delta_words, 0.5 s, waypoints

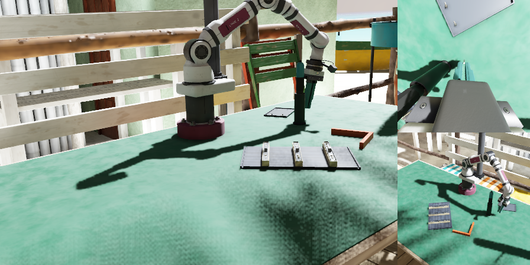R 402 342 1582, -19 98 -6, 83 20 52, 6. Camera 396, -1 26 96, 100 5 0

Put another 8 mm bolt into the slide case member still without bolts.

R right 24 up 3 near 142 tipnear 14 cw 30 tipleft 4 close 6
